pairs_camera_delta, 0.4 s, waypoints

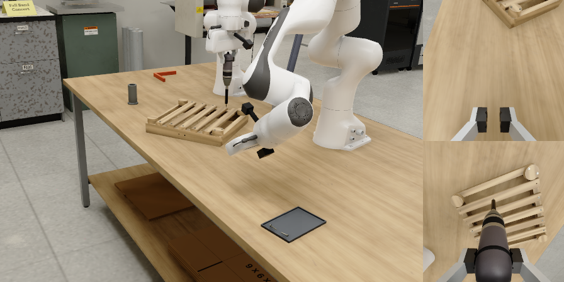R 60 -299 1695, -2 93 37, -70 25 -67, 35. L 113 12 1363, -36 30 89, 86 -28 44, 13. Camera 658, 3 -92 -38

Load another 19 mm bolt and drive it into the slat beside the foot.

R: position x=-1 y=-28 z=+95 rotation rx=+0.2 ry=+8.8 rz=+3.6 grip=-35 | L: position x=+19 y=+54 z=-85 rotation rx=-17.7 ry=+1.1 rz=-11.7
